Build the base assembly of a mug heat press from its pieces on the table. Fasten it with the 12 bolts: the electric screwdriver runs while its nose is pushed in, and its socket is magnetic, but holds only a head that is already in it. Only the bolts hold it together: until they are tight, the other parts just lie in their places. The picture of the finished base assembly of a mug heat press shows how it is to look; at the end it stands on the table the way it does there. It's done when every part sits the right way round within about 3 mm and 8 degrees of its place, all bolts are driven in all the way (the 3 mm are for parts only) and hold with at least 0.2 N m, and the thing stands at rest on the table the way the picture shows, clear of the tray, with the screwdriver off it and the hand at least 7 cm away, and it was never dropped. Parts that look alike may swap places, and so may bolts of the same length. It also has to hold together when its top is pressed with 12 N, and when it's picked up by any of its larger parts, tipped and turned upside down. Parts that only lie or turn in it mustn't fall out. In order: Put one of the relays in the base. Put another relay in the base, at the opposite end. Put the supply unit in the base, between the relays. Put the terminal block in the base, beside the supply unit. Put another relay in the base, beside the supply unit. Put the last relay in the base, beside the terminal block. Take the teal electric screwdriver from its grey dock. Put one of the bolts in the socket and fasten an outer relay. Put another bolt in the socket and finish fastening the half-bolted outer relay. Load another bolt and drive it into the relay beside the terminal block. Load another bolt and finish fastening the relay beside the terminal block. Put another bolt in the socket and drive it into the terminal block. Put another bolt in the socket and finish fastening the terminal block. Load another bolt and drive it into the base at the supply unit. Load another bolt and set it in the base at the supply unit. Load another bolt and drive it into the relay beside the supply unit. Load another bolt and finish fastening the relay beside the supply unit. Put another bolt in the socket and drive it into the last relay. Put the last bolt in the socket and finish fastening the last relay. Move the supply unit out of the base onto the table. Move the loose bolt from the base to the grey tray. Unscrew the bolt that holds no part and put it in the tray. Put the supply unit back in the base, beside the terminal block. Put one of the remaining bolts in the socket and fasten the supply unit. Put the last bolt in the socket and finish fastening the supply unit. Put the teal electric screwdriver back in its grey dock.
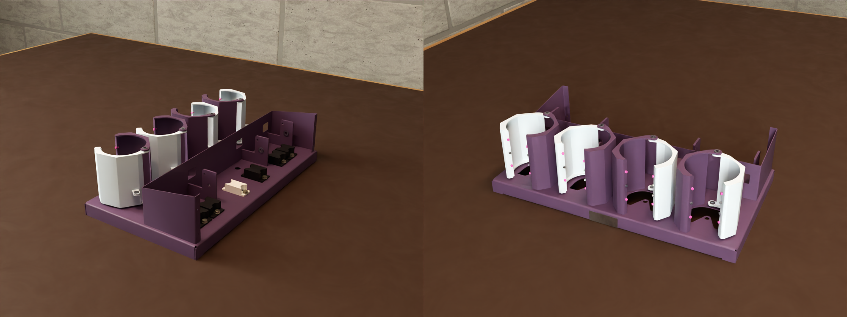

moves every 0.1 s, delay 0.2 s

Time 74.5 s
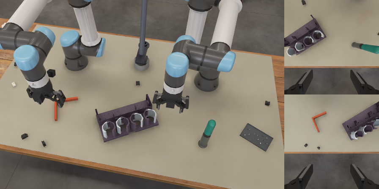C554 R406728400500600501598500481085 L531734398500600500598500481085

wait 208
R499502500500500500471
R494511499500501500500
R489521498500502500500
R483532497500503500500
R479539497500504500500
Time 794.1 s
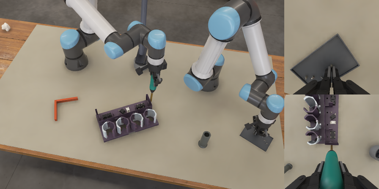C554 R517758456500600501465499594036 L654809411507600502475500597002

R496499498
R496499498
R496499498
R496499499499500503500
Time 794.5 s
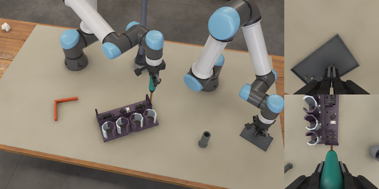C554 R515758456502600501465500594036 L654809411507600502475500597002

R497499499
R498499499
R497499499
hold
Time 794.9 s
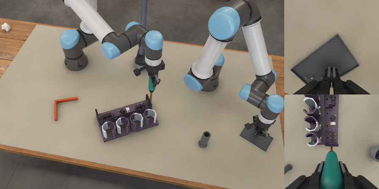C554 R514758455501600501465499594036 L654809412507600502475500597002

R500499500500500501500
R501499500500500501500
hold
hold
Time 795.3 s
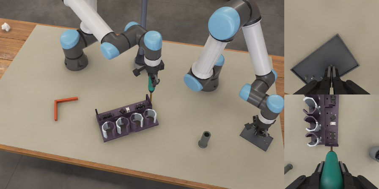C554 R514758455502600502465499594036 L654809411507600502475500597002

hold
hold
hold
hold
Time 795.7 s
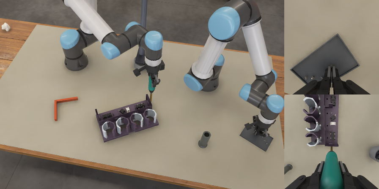C554 R514758455501600502465499594036 L654809411507600502475500597002

hold
hold
hold
hold
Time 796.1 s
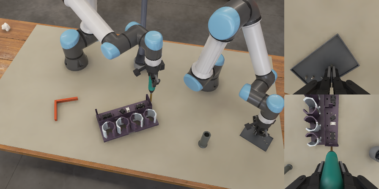C554 R514758455501600502465499594036 L654809411507600502475500597002

hold
hold
hold
hold
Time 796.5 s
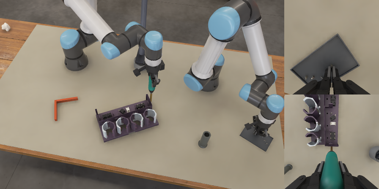C554 R514758455501600502465499594036 L654809411507600502475500597002

hold
hold
hold
hold
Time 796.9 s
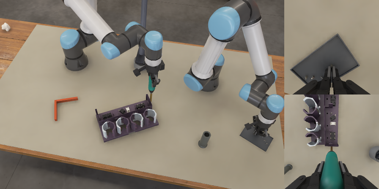C554 R514758455501600501465499594036 L654809411507600502475500597002

hold
hold
hold
hold
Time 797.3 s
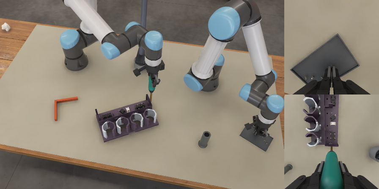C554 R514758455501600501465499594036 L654809411507600502475500597002

hold
hold
hold
hold
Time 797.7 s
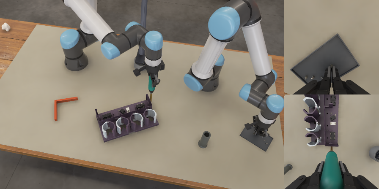C554 R514758455501600501465499594036 L654809411507600502475500597002

hold
hold
hold
hold
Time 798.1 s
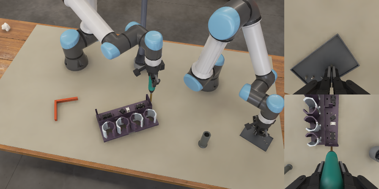C554 R514758455501600501465499594036 L654809411507600502475500597002

hold
hold
hold
hold
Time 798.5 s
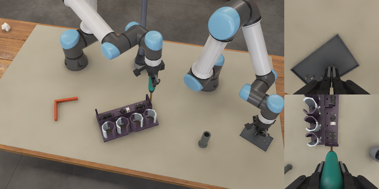C554 R514758455501600501465499594036 L654809411507600502475500597002

hold
hold
hold
hold
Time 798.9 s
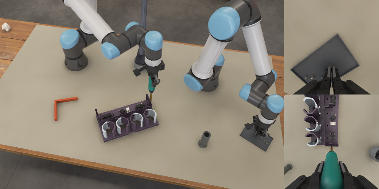C554 R514758455501600501465499594036 L654809411507600502475500597002

hold
hold
hold
hold
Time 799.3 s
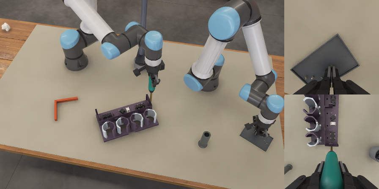C554 R514758455501600501465499594036 L654809411507600502475500597002

hold
hold
hold
hold
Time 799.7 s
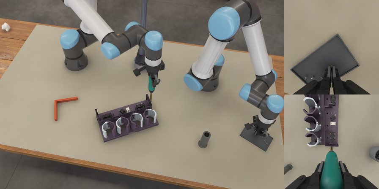C554 R514758455501600501465499594036 L654809411507600502475500597002

R502498501
R507497502
R510491504
R510478504
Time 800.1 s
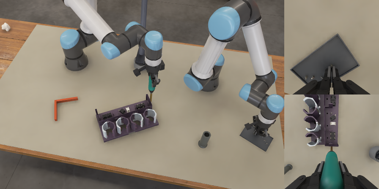C554 R515758455501600501465499594036 L654809411507600502475500597002

R512465500500502499500
R517458493500508500500
R524458484500514500500
R530463476501520500500
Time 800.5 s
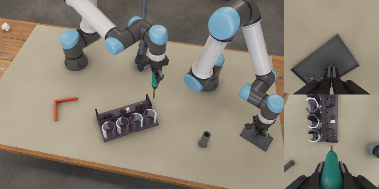C554 R519749457501600501466499594036 L654809411508600502475500597002

R533469470501525500500
R535471468500526500500
R533477470500524499500
R527489475500520499500
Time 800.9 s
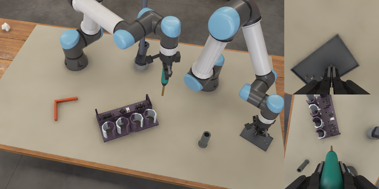C554 R531733447501600501495499600036 L654809411508600502475500597002

R519501481500515500500 L500500500500500500506
R510509491 L500501500
R503510497500502499500 L500502500
R500505500 L500502500
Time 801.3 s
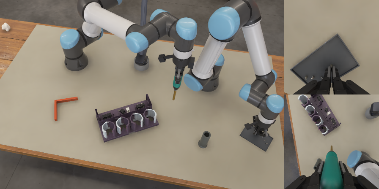C554 R543728436501600501525499597036 L654809412508600502475500597002

L500502500
hold
hold
hold
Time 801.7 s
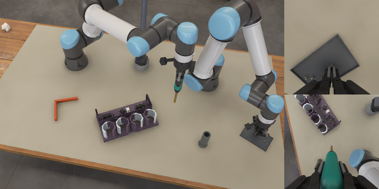C554 R544731435502600501527499596036 L654810411507600502475500597003

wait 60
L500502500500500500490
L500495500
L500484500
L494475502501501503500
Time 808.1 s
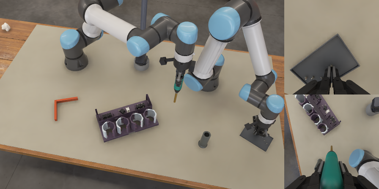C554 R544731435502600501527499596036 L654810411507600502475500597002

L483472504502502508500
L469477507503503514500
L456484509503505520500
L448490511503506525500
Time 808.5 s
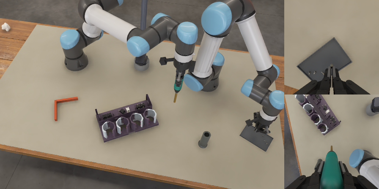C554 R544731435502600501527499596036 L651801412503600502477498597002

L445491511503506526500
L445490511503506526500
L446489512503506526500
L446489512502505527500
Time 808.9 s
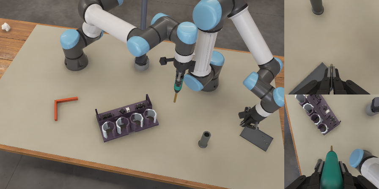C554 R544731435502600501527499596036 L630795417472596508487488598002

L446490511501505527500
L446491511500505527500
L448491511500504527500
L448491511500503527500
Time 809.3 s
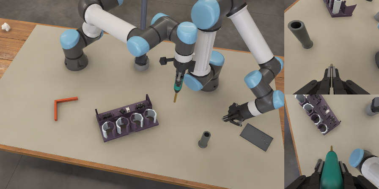C554 R544731435502600501527499596036 L607791422441579514501483599002

L447491511499503527500
L447490511498503526500
L447489510498502526500
L448489511499501526500
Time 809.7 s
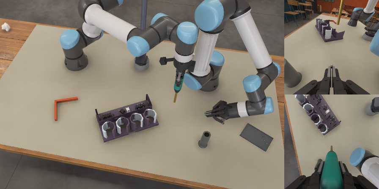C554 R544731435502600501527499596036 L584787427416552518513487598002

L451490511499500525500
L459492510498499521500
L468493507498499517500
L477495505499499511500
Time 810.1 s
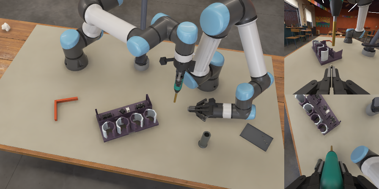C554 R544731435502600501527499596036 L561783432404519520519495598002

L484498503500500506500
L488499502500500503500
L490500502
L490500502500499501500
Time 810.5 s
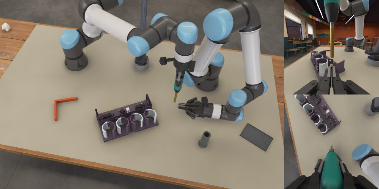C554 R544731435502600501527499596036 L550781434402502519519500598002

L490500502
L493500501500500500500
hold
L500499500
